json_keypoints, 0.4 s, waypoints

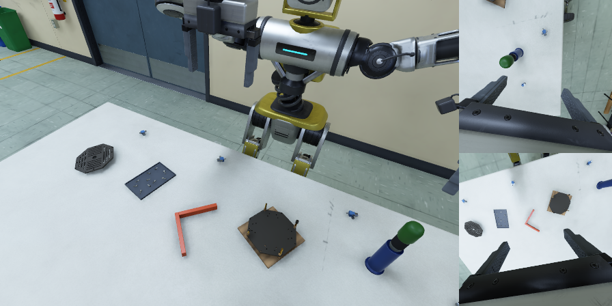R 463 -56 463, 0 0 -100, 0 100 0, 110. L 316 434 306, 3 7 -100, -94 35 0, 110. Base. Camera 842 157 658, -66 -32 -68, -47 88 4
{"right": {"points": [462.7, -56.3, 582.8, 462.2, -121.1, 462.7, 462.9, 8.9, 463.0]}, "left": {"points": [312.1, 424.9, 425.9, 254.7, 456.2, 306.1, 376.7, 411.1, 306.5]}, "base": [0.0, 0.0, 0.000]}

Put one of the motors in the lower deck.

{"right": {"points": [462.7, -56.2, 582.7, 462.3, -121.1, 462.6, 462.9, 8.9, 462.8]}, "left": {"points": [294.4, 426.4, 297.7, 228.7, 430.8, 178.1, 358.4, 439.7, 177.9]}, "base": [-0.3, 0.0, 0.000]}
